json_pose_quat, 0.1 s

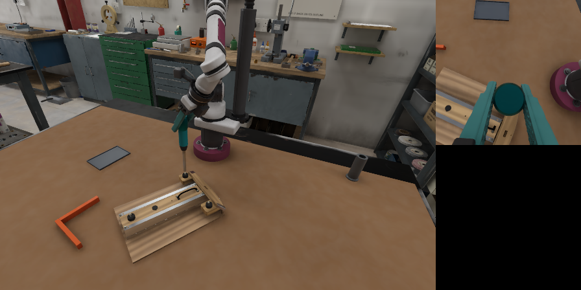R 253 -3 257, -14 -53 -84, -97 25 0, 34. Camera 785 337 599, -78 -30 -55, -39 92 4
{"arm": {"position": [0.253, -0.003, 0.257], "rotation": [0.225, 0.586, -0.759, 0.174], "gripper": 0.034}}

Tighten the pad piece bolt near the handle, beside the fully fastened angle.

{"arm": {"position": [0.252, -0.002, 0.257], "gripper": 0.025}}
